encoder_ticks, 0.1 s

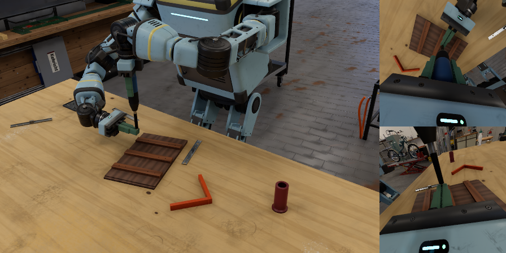R joints 63 32 -72 75 -34 62 -106, 430 -30 105, -26 96 -13, 97 26 0, 2. L joints 105 10 -81 95 87 -98 27, 430 -23 268, 0 0 -100, -85 -53 0, 35. Torso joints 468. Base. Camera 1262 930 836, -66 -56 -50, -63 78 -3
2762,2415,1225,2906,1661,2748,841,2,3244,2157,1124,3131,3042,930,2357,35,468,0,0,2048

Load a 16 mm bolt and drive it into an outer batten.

2761,2414,1225,2905,1662,2749,840,0,3244,2157,1126,3134,3043,928,2211,0,468,0,0,2048
